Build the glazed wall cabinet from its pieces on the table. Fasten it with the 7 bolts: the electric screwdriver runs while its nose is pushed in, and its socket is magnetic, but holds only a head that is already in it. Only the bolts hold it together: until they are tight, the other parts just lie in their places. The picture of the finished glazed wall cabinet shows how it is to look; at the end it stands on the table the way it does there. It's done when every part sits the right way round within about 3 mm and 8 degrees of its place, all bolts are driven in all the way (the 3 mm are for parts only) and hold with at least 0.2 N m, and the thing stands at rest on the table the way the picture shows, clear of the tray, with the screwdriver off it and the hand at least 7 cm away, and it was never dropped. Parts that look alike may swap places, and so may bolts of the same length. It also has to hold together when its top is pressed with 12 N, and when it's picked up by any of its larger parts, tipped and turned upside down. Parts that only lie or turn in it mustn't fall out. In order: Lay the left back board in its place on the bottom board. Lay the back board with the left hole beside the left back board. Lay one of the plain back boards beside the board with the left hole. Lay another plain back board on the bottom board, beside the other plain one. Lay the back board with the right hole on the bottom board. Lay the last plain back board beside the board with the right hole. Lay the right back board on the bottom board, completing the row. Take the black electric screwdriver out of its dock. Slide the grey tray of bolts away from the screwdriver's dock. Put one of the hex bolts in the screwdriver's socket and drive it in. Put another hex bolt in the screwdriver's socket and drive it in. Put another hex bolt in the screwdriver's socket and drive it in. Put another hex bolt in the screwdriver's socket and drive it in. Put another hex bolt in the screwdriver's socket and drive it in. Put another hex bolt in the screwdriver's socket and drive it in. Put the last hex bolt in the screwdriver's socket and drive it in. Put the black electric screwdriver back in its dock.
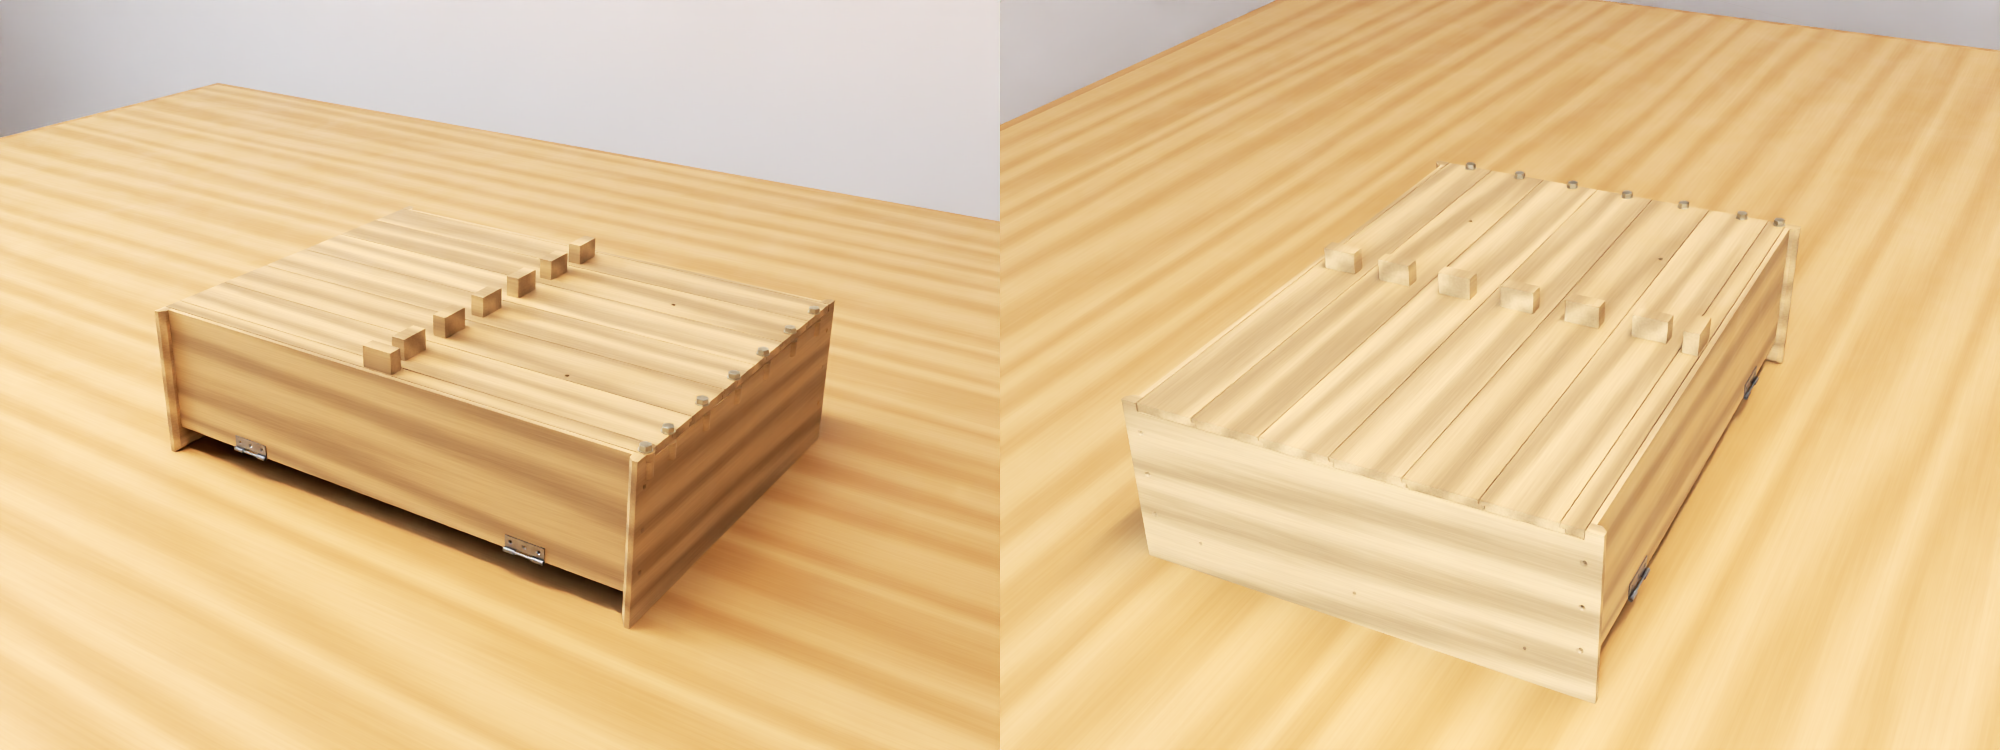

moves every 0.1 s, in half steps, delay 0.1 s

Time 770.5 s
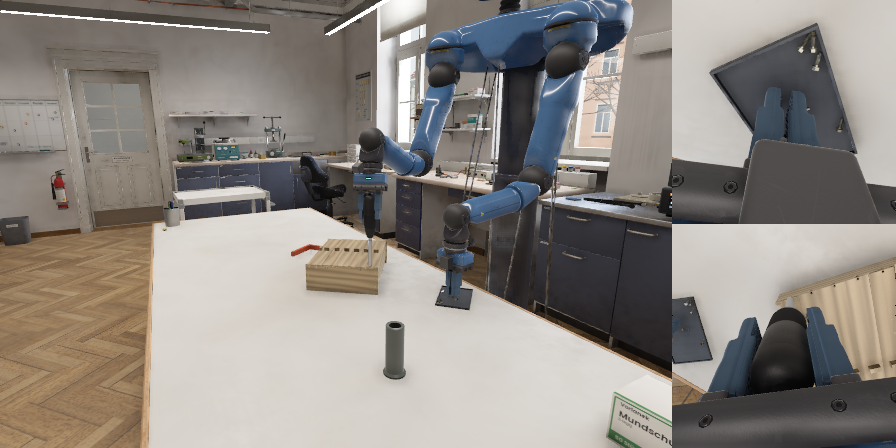C513 R522564537495598480406502534037e573529609 L583618521501600500445500583007e652540554

hold
hold
hold
hold
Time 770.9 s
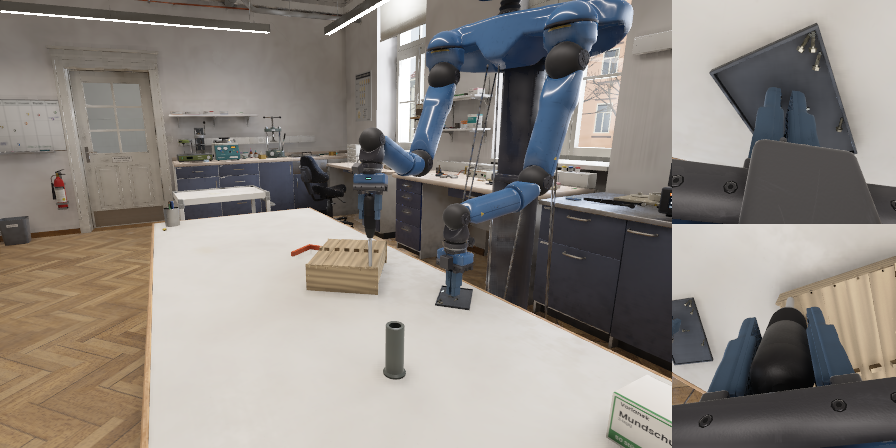C513 R522564537495598480406502535037e573529609 L583618521501600500445500583007e652540554

hold
R502514500
hold
R500514500500502498500
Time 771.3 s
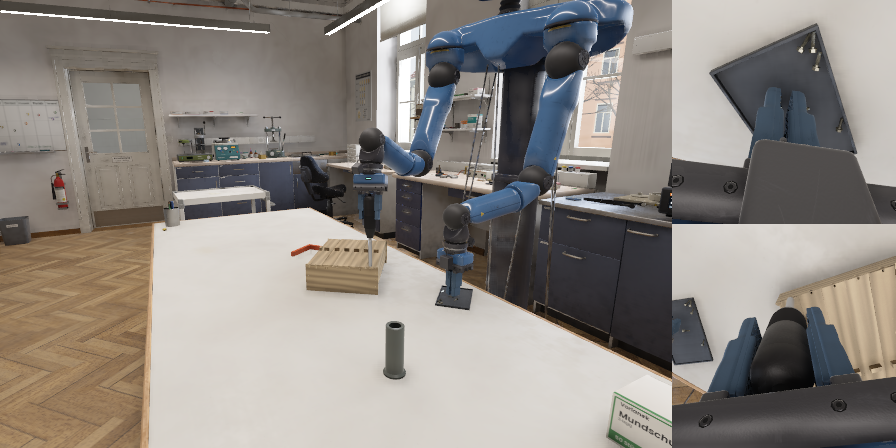C513 R522564537495598480406502535037e573529609 L583618521501600500445500583007e652540554

hold
hold
hold
hold
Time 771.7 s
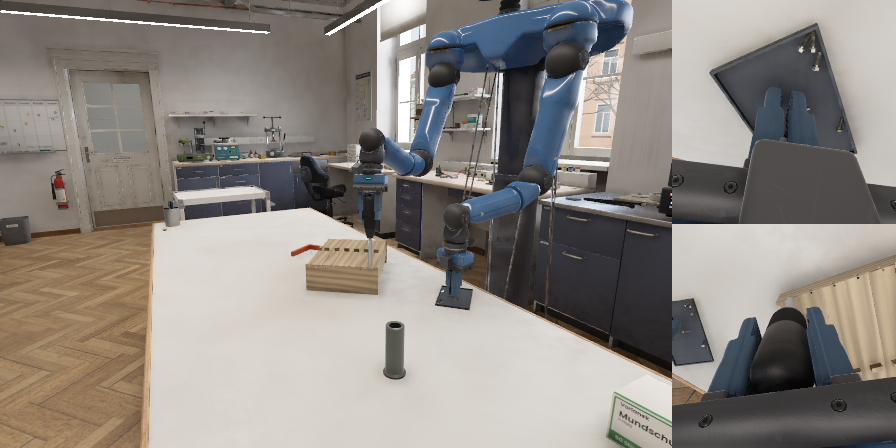C513 R522564537495598480407502536037e573529608 L583618521501600500445500583007e652540554

R502514500
hold
hold
R500514500498502498500
